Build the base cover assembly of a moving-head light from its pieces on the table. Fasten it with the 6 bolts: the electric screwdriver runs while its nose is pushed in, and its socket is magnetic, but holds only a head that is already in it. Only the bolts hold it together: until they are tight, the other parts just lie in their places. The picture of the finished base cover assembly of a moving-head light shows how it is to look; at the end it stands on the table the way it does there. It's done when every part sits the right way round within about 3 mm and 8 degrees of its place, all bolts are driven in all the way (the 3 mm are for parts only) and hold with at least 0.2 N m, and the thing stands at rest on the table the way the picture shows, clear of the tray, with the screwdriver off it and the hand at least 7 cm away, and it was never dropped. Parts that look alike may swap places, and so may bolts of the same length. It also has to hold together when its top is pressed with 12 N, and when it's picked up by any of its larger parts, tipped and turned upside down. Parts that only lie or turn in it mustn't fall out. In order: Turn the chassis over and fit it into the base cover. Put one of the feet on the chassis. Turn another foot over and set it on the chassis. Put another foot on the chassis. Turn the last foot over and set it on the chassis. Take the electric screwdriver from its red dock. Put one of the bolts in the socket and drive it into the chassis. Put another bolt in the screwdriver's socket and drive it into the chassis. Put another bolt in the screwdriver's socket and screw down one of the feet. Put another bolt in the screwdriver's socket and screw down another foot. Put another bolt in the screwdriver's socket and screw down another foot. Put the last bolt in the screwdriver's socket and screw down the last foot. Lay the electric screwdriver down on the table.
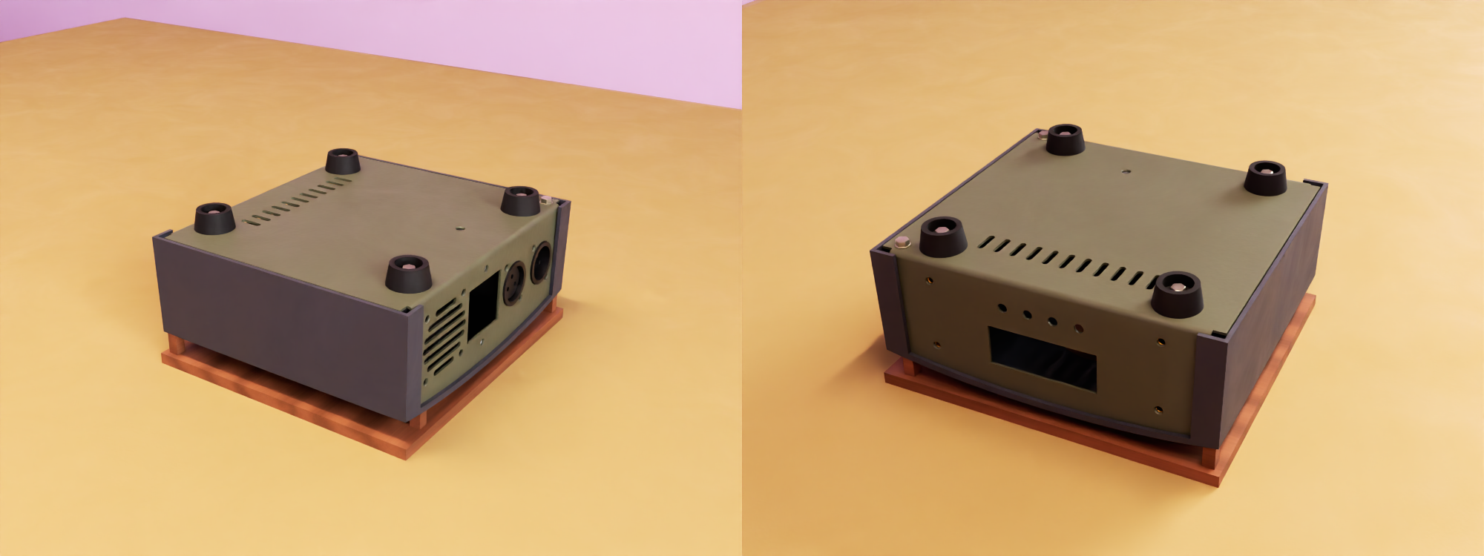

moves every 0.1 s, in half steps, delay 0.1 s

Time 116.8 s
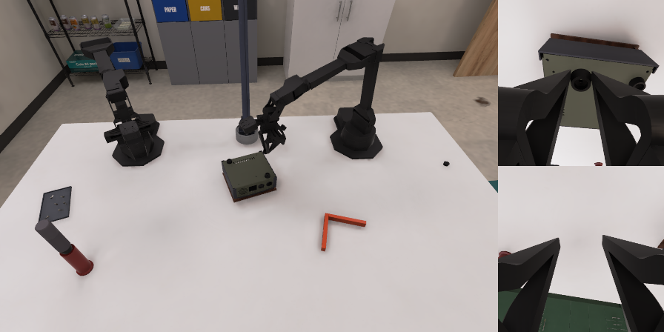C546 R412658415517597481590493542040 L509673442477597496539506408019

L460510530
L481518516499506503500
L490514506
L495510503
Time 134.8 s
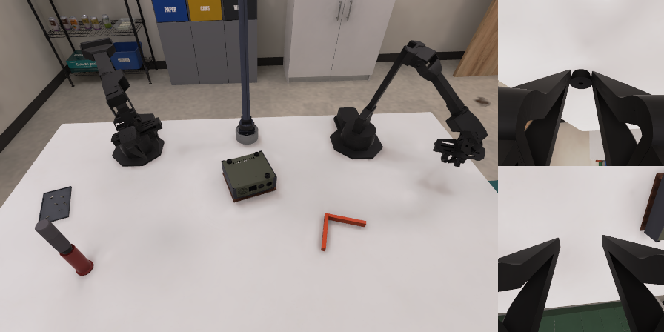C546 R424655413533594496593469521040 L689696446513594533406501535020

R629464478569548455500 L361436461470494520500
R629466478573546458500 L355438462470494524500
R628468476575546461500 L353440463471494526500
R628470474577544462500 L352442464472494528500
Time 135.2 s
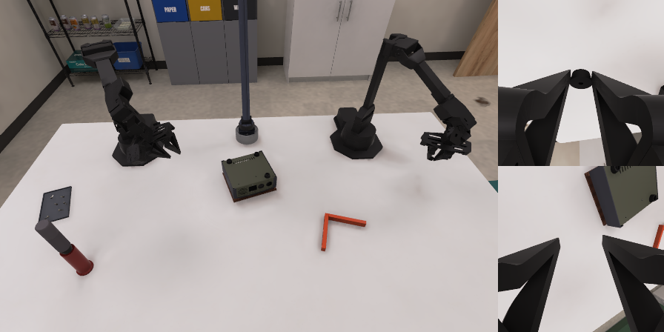C546 R443651410555582516583447481040 L669688441501598520405495531020

R627474472579542465500 L351444462474494531500
R628480469580540467500 L350446465475494533500
R630484468581540469500 L350446465477494536500
R629488466584538469500 L348448466480494537500
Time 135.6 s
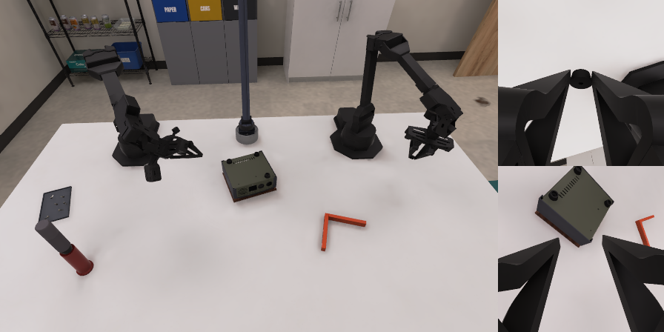C546 R462648407574560531564452440040 L647681435484598507406483529020

R628490465585536471500 L347450464481494539500
R619492465582532473500 L346450467484496540500
R611492468576528476500 L346450467487496540500
R589492474562522480500 L347450471488496542500
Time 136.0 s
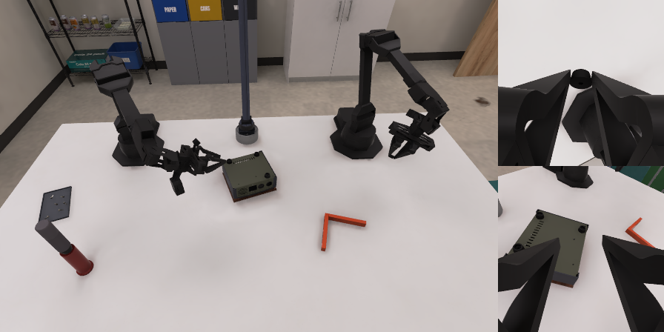C546 R481648402587533536544479413040 L624674430464593497410466527020

R565492481546514484500 L345450472490496543500
R539488487526508489500 L345454472496496544500
L347458469498496545500
L349456463501496546500
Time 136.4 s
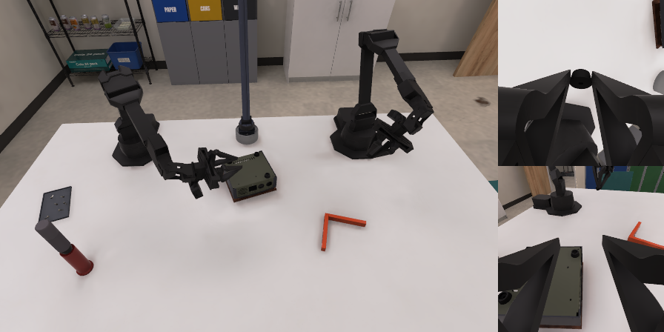C546 R492650399592516535535503406040 L601668425444583493419448526020

R505484497500502496500 L350456461504496546500
R505484497 L351456462506496545500
L351452460506496545500
L351454462507496544500
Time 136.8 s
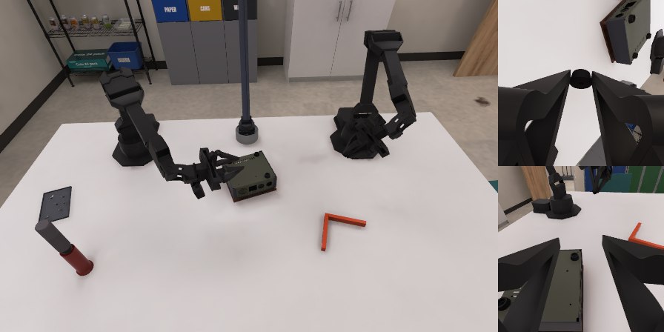C546 R493649399593514535534505406040 L578662421427568494433430523020

L349456463510496545500
L349458463512496544500
L348458462515496545500
R506484499 L349460463519498544500
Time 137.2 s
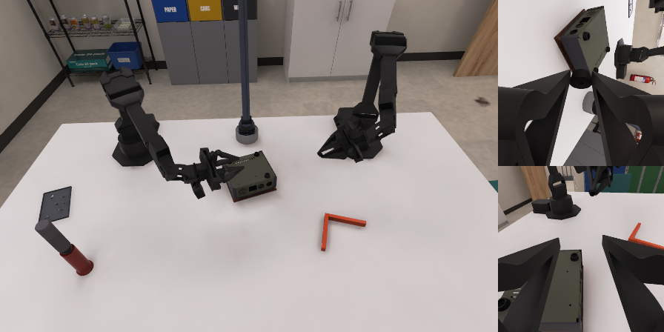C546 R493649399593514535534505406040 L556657416413550495450415518020

R511484503 L351462462521498543500
R526482508 L352464464522500542500
R539478515 L357466465521500541500
R552476518 L371470469521500536500
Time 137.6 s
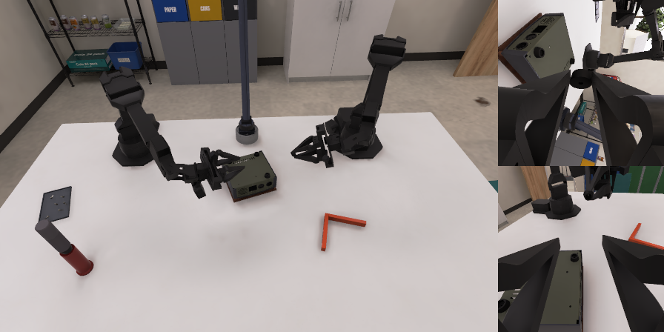C546 R494649399593514535534505406040 L534653411405530499470405507020

R558476520 L392472473518500531500
R551478516 L423476480511500523500
R540478513 L451480487
hold
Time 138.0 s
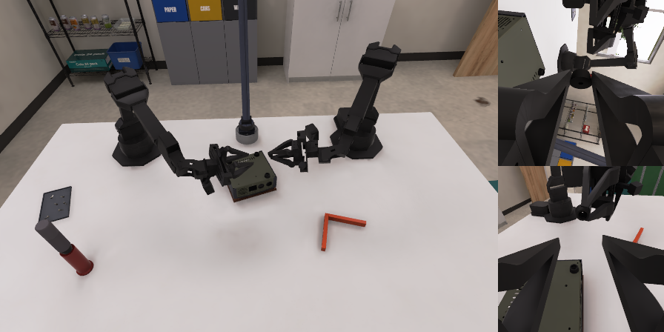C546 R501648402593514535534505406040 L517651407401514502486401496020

hold
hold
hold
hold
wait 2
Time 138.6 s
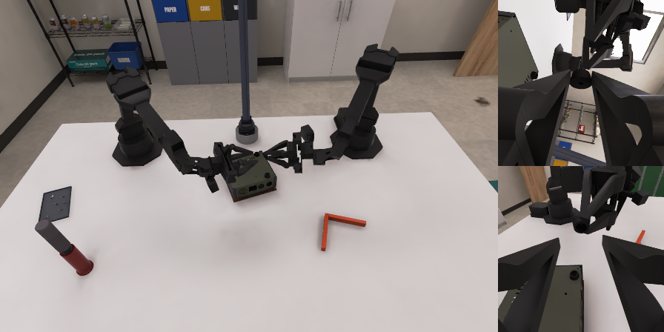C546 R503648403593514535534505406040 L514651407401512502488401494020

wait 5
R508484498500500496500
R513484499500500493500
R521484504502500492500
R527482507
R534480510
R534480510
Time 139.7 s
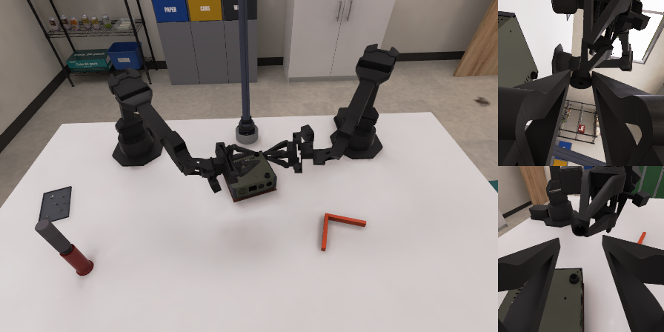C546 R505648404593512535535506406040 L514651407401512502488401494020

R531478510
R527478507498502497495
R521480504
hold
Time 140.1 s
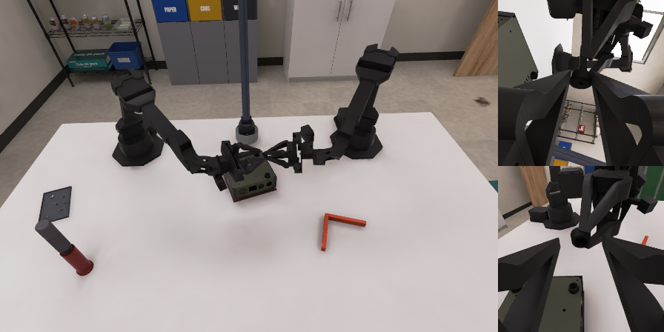C546 R509647406593512535535505406038 L514651407401512502488401494020

R509482499500500496495
hold
R505482497500500496495
hold
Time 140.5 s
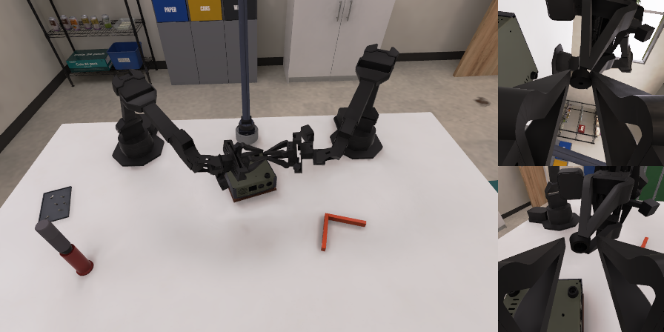C546 R511647406593512535535505406030 L514651407401512502488401494020

R504482500500500496495
R503482501
R503482501498500497495 L495484499
hold
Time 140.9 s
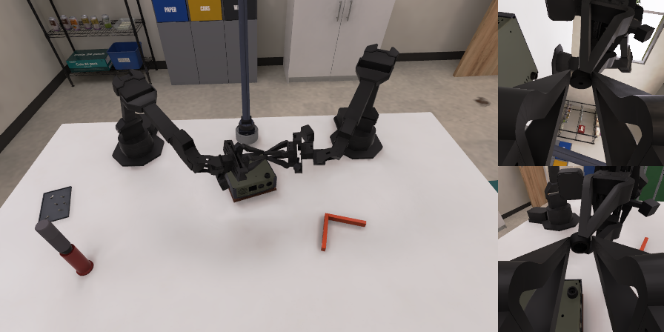C546 R511647406593512535535505406020 L514651407401512502488401494020

hold
hold
R502482499498502497495
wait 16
L495484499498502504514
L496484498498500504500
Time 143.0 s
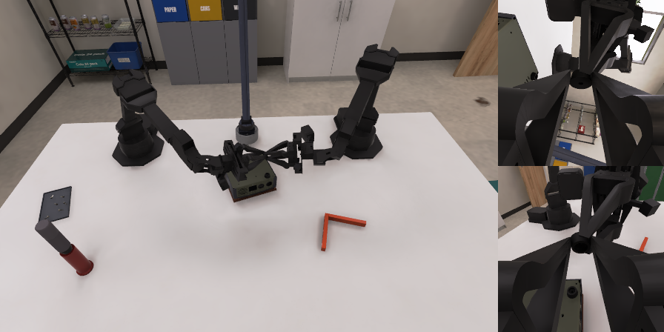C546 R511647406593512535534505406018 L514651406401512502488401494020

R502482499 L501478502
L511470507495500503500
R500478500 L521464513493500504500
R496474500 L537462520
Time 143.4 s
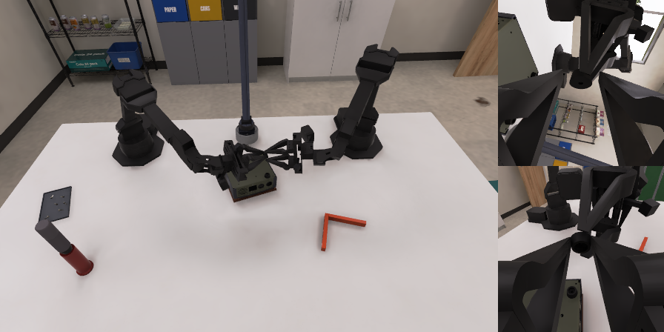C546 R511647406593512535534505406018 L514651406401512502488401494034

R487464501497500495500 L555456526
R478454499493500492500 L569456531
R471448498 L581452536486502504506
R471444498490498492500 L589450538475506501500
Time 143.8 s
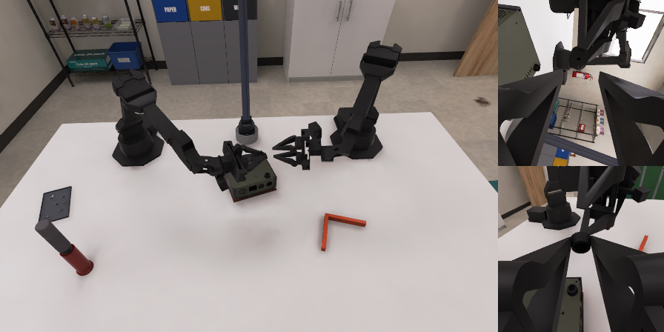C546 R510648405593512535534506406018 L522649409401512502488401495034

R476442502483496491500 L585450534456512496500
R480444505473492493500 L572452525437520491500
R483450510454486497500 L559460519420526486500
R481454511436478501500 L552466514411532483500
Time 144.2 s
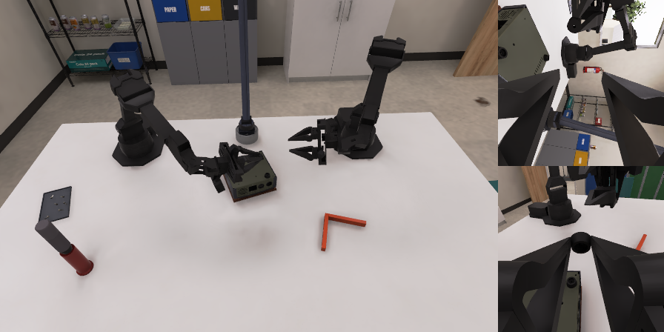C546 R507648405592515536536501407018 L534645414402517506484403516040

R480458514420468503500 L547468509406536481500
R477464516412462505500 L546472508406538481500
R477470516408458505500 L544476509407540483500
R477476516406456506500 L543478507407542483500
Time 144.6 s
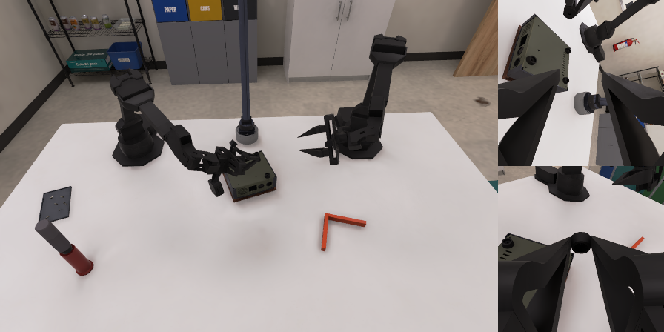C546 R505651406584534542552472419018 L541645415406532513482423561040

R479478515408454505500 L543478507408544485500
R478476513408452505500 L545480506409546484500
R478474510409450502500 L545482506409548484500
R477474509410448501500 L545482506411550483500
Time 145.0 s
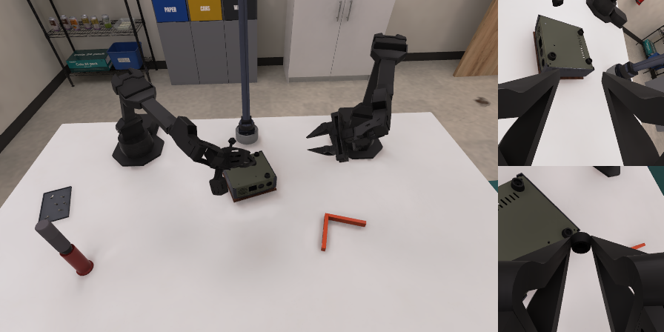C546 R502656407570559540571447454018 L547646416414548517495460591040

R478476506413446502500 L545484506413552482500
R480480505414446504500 L545484506414552480500
R479482503415446506500 L544486504416554479500
R480480502417444505500 L543486503416556479500
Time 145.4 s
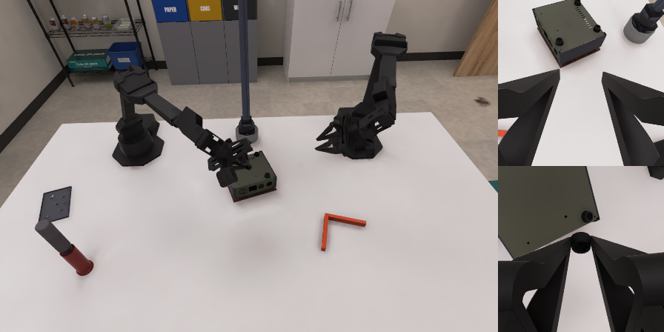C546 R498662408556577530581441501018 L554647417425564515521501598040

R476480502418442506500 L541490504418560478500
R476482502419442508500 L542496505421562476500
R476482502420442510500 L542500505423562475500
R478480499423442510500 L547502505427564473500
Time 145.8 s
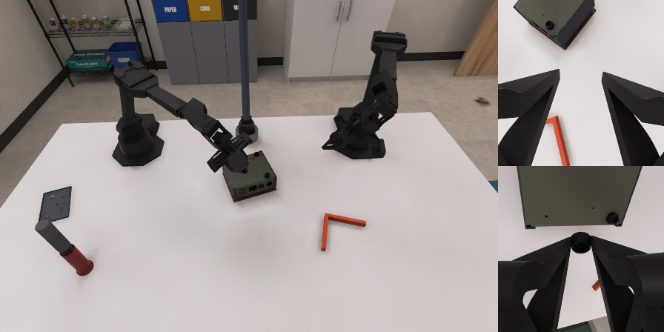C546 R494666408543590512577457548018 L561650418438578510553533578040

R480482498430446511500 L550504506430564471500
R482486497440452508500 L550506506432566470500
R485488497454464504500 L550506506435566468500
R490490499 L548506507436568466500
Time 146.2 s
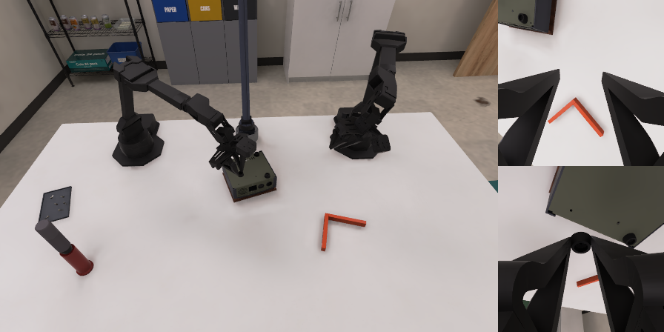C546 R491671407533594493561485578018 L568652418452588500580544540040

R494486501 L548506507439568464500
R498480501 L548506507441570463500
L547508505445568461500
L544508504449566460500
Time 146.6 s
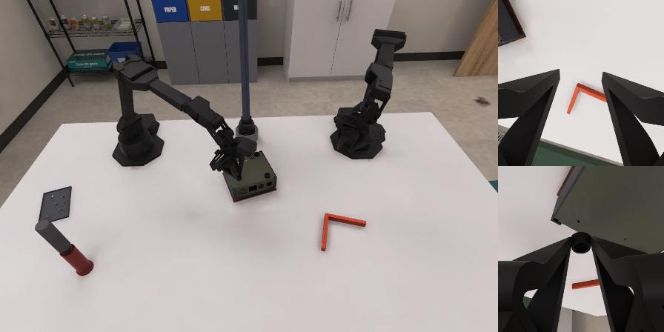C546 R490675408532594488556491582018 L576655419468594487595532494040

L539506503456556465500
L529502502466542474500
L519498501477528484500
hold
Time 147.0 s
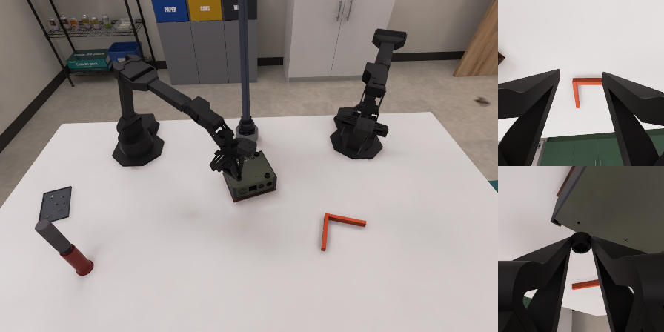C546 R490676407532594488556492582018 L581657419480595476592510462040

hold
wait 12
R504458500
R503466498
R501476497
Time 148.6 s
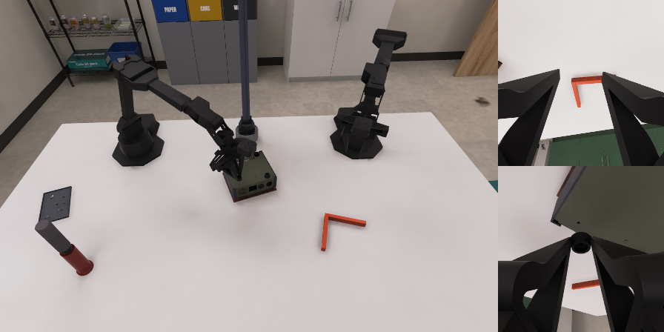C546 R490676408532594488556492582018 L582658419482595474591506458040

R500486496
R497494495493500492500
R498498492
R496500493
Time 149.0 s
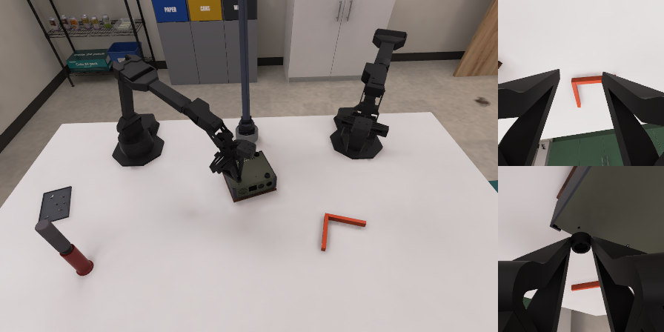C546 R489678407533594487556492583018 L582658419482595474591506458040

R498494492
hold
hold
hold
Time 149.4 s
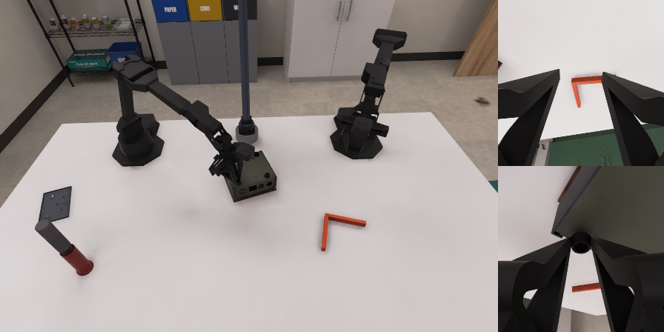C546 R489680407533593486556492583018 L582658419482595474591506458040

R501482497
hold
hold
R502480496
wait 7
R503484498
R506492499
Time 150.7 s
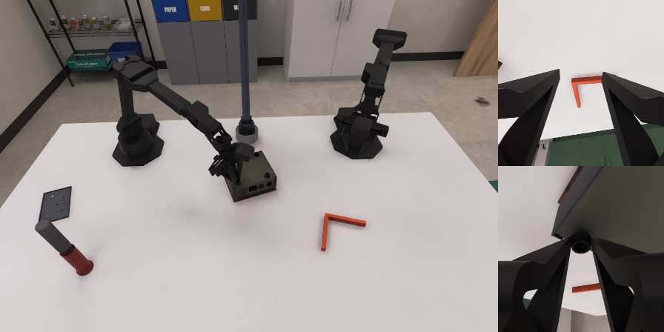C546 R489681407533593486556492583018 L582658419482595474591506458040

R507500500
R505506501
R505508501
hold
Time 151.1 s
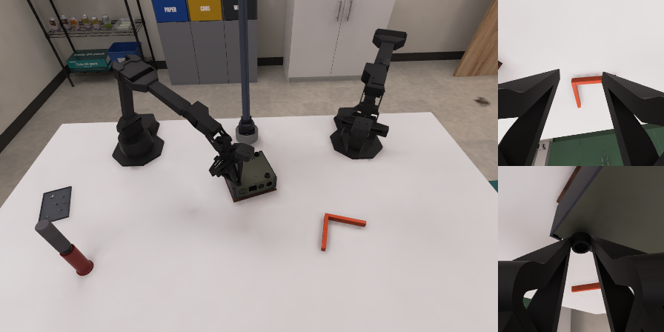C546 R489682407534593485556492583018 L582658419482595474591506458040

hold
hold
hold
hold
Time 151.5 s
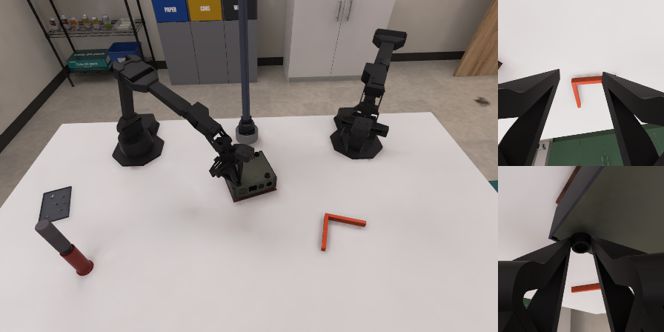C546 R489682407535593485556492583018 L582658419482595474591506458040

hold
hold
hold
hold
hold
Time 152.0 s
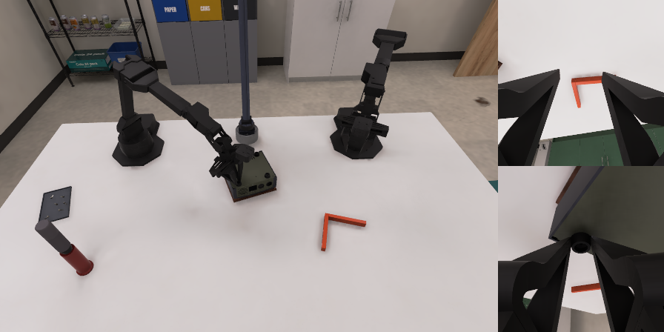C546 R489682407535593485556492583018 L582658419482595474591506458040

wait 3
R504498502499500498514
R504498502499500498513
hold
R503496501
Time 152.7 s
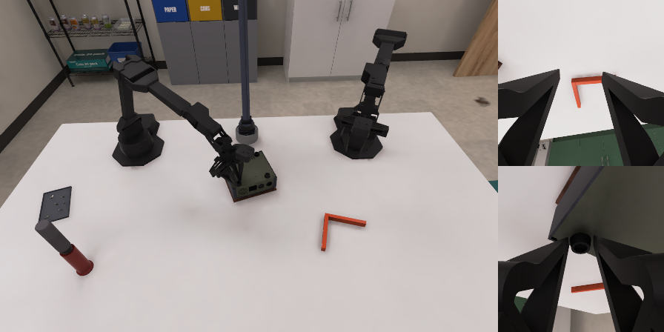C546 R489683407535593485556492583028 L582658419482595474591506458040

hold
hold
hold
hold
hold
hold
hold
hold
hold
hold
hold
hold
R502494499499500498500
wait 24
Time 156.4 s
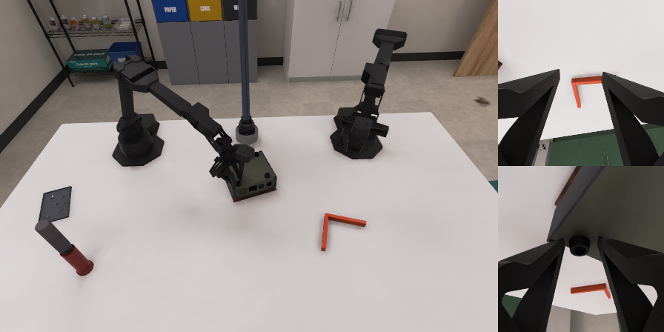C546 R489683407534593485556492583031 L582658419482595474591506458040

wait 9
R503478498498500497500
R507450496495500491500
R506424494496502489500
R500404493497504488500
R486390487504514486535
R458390480514530485500
R434396474527548482500
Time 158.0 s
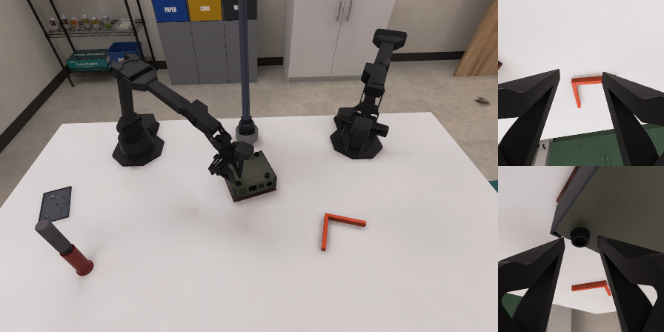C546 R488679407535593487557491582032 L582658419482595474591506458040

R413400465535562477500
R396408461541572476500
R390412458545576474500
R386416460544578472500
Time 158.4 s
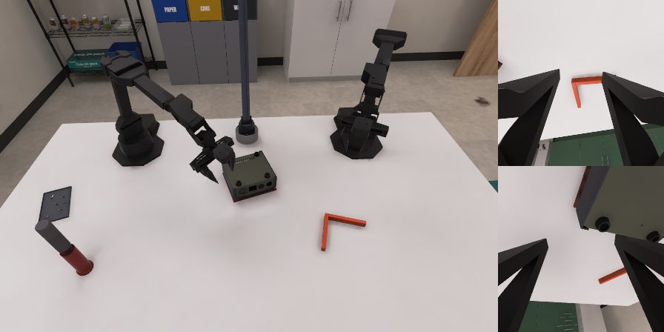C546 R477669403538592493576473559066 L582658419482595474591506458040

R385418458545578469500
R383420459544578468500
R384422456543576466500
R383424455542576464500
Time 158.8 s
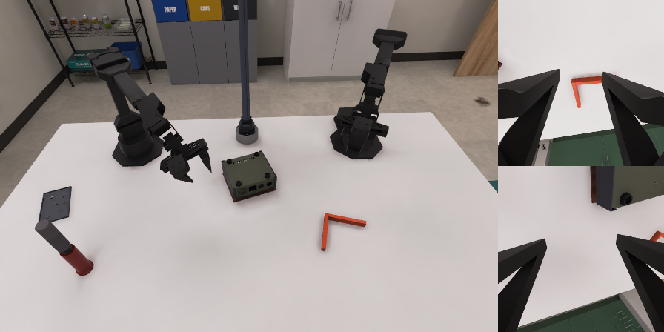C546 R460662396547588500587453513066 L582658419482595474591506458040

R383424455541576462500
R382426453540576461500
R382426453539576459500
R381428451538576457500
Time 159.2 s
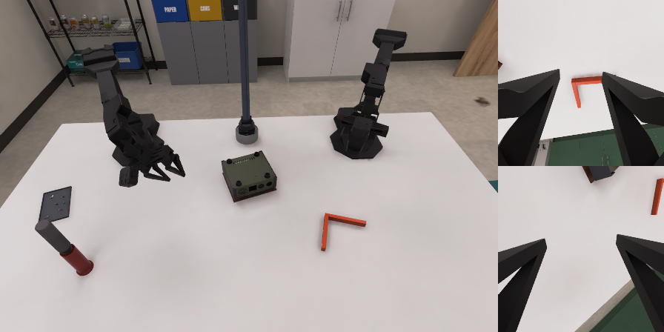C546 R443655389561579499574443466066 L582658419482595474591506458040

R380430450536576454500
R377434449533574453500
R376436450531574450500
R373444449530572448500
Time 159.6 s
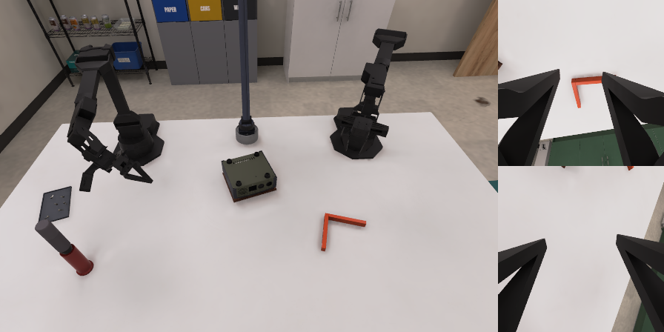C546 R425649380574566488540443428066 L582658419482595474591506458040

R369454447530572445500
R364462443531572442500
R362466442530572441500
R361470440528572437500
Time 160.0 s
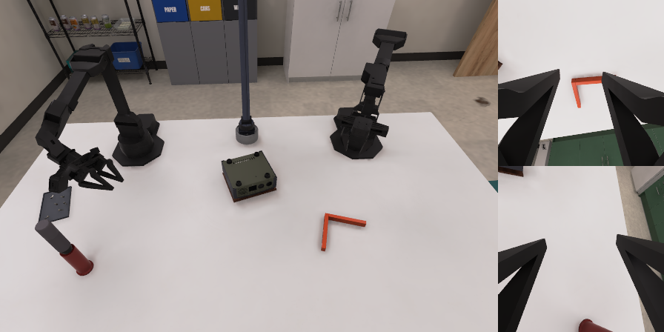C546 R406643371582548468493453412066 L582658419482595474591506458040

R357472442523572436500
R353472442517572434500
R351474443512570433500
R356478448509566437500
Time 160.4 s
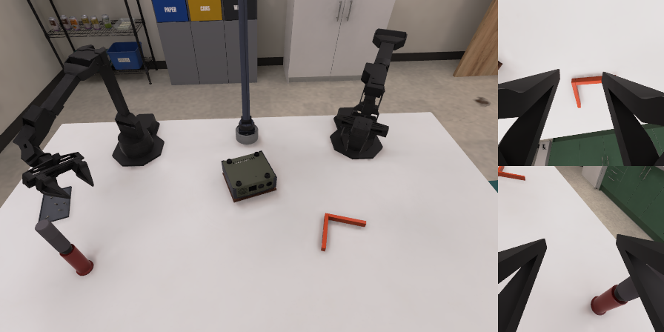C546 R385639362578528443449476418066 L582658419482595474591506458040

R372482455506558443500
R396488466503546454500
R430490479501530469500
R459494489499518482500
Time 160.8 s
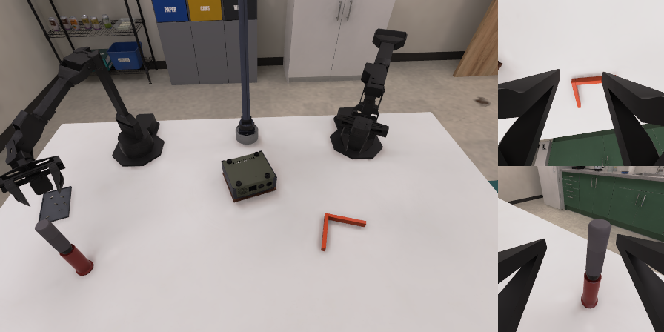C546 R365637355562510422422499438066 L582658419482595474591506458040

R481494495
hold
hold
hold
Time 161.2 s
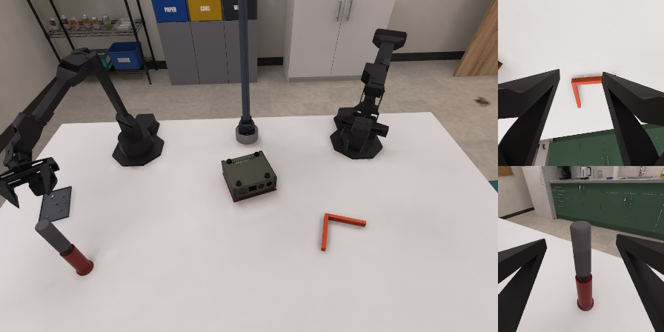C546 R361636354557505418418505443066 L582658419482595474591506458040

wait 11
R500498496
R507502484
R517512469498500501500
R532528451500500500500
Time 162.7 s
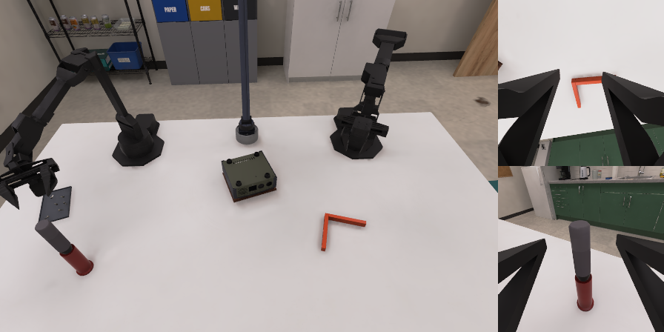C546 R361637353556505418417506444066 L582658419482595474591506458040

R539536440
R545536434
R544528437
R542516441
